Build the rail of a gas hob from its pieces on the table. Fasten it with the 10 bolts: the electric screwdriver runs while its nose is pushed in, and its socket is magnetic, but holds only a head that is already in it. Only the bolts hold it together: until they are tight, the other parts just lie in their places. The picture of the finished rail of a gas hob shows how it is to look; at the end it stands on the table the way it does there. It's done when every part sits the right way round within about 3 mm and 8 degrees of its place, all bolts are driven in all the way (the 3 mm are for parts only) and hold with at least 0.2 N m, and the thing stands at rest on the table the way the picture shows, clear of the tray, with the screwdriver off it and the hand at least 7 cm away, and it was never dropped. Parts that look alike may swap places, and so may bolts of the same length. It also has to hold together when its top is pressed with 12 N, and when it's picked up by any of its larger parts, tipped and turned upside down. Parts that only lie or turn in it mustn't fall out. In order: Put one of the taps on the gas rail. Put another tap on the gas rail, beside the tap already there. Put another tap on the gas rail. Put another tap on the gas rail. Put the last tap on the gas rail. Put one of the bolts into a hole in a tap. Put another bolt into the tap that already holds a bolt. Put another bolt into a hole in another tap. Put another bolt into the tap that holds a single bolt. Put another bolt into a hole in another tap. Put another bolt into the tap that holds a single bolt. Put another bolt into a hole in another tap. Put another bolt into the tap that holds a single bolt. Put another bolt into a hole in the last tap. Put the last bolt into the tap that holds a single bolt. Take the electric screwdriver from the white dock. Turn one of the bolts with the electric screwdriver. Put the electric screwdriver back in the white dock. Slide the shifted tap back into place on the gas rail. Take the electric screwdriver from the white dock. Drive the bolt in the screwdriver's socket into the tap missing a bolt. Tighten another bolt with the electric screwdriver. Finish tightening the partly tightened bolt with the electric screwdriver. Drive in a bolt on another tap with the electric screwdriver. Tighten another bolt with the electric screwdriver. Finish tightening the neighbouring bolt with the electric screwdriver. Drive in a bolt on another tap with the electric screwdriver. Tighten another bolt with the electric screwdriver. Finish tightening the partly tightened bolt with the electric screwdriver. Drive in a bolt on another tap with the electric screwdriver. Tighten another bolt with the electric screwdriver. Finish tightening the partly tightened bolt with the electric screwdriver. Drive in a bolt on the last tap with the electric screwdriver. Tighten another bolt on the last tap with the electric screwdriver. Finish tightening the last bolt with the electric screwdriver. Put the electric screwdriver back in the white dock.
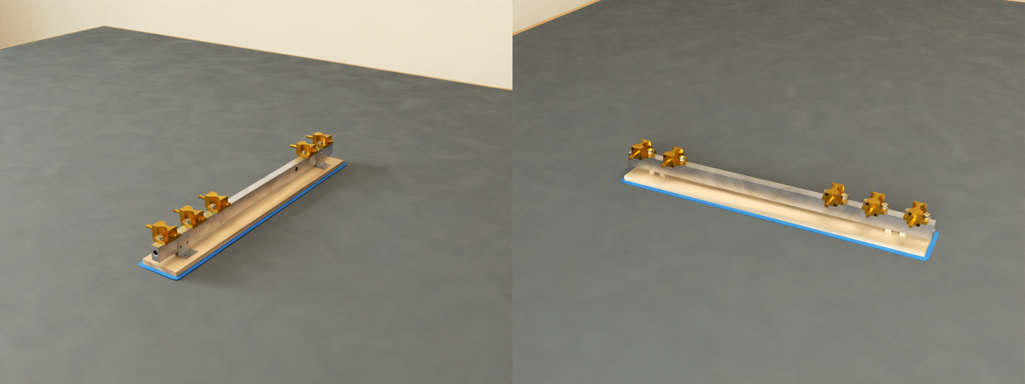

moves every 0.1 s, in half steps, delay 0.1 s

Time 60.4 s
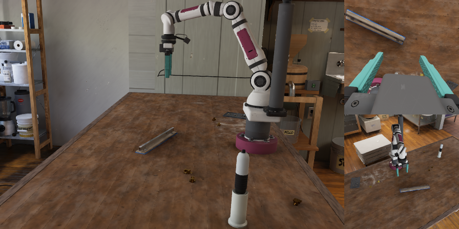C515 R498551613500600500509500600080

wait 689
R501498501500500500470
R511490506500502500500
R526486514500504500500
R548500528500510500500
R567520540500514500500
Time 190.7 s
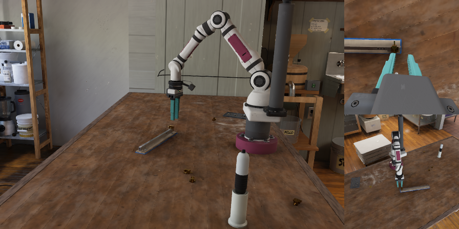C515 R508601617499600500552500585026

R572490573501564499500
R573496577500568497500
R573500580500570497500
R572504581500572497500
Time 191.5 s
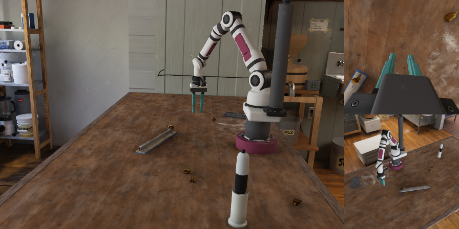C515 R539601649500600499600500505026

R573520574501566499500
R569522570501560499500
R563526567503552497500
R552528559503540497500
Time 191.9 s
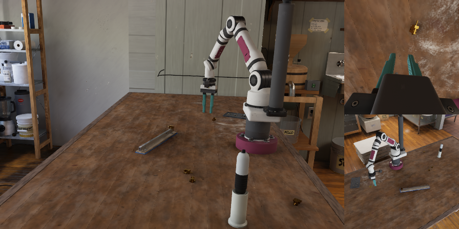C515 R553605663500600498592499461026

R542528546501528499500
R530526532501516499500
R519524521
R509516511501502499500
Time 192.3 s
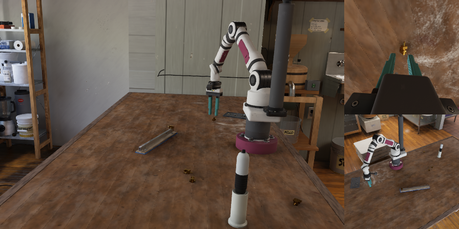C515 R561611671500600498584499445026

hold
hold
hold
hold
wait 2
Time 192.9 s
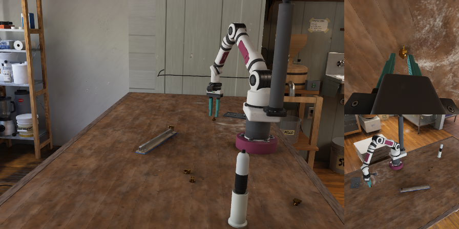C515 R562612672501600499583499445026

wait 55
R500500500500498500518
R501496501500480500500
R501494501500454500500
R501494501501438501500
R503496500500432500500
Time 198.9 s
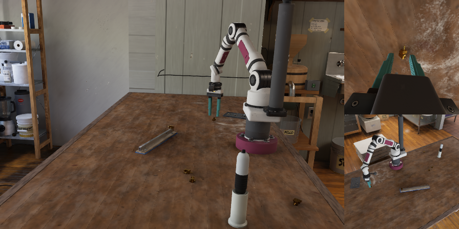C515 R562612673501600499591499459041

R503496500500432500500
R501494501500430500500
R501496501500432500500
R501496501500432500500
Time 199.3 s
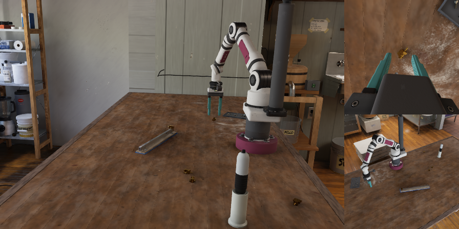C515 R562611673500600499600500507044

R500498500500432500500
R501498501500430500500
R503500500500430500500
R503500500500432500500
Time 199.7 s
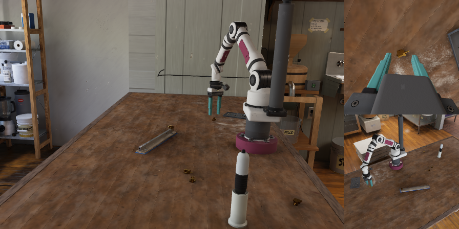C515 R562610673500600500584500555044

R503506500500444500500
R503512500500458500500
R503512500500474500500
hold
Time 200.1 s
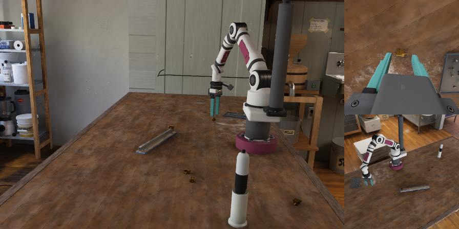C515 R562611673500600499555501584044

hold
hold
hold
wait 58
R500508500506502506500
